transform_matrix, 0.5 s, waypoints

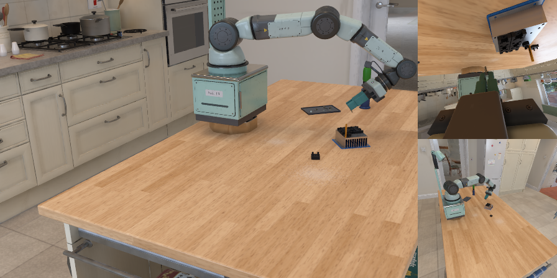R 453 88 122, -70 -42 -58, 51 -86 0, 6. Camera 955 -1665 642, -51 79 -34, 85 53 -4
matrix: 0.499 0.514 -0.698 0.453 0.302 -0.858 -0.416 0.088 -0.812 -0.003 -0.583 0.122; gripper: 0.006

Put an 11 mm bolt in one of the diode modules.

matrix: 0.286 0.780 -0.557 0.475 0.358 -0.626 -0.693 0.043 -0.889 -0.001 -0.458 0.107; gripper: 0.000
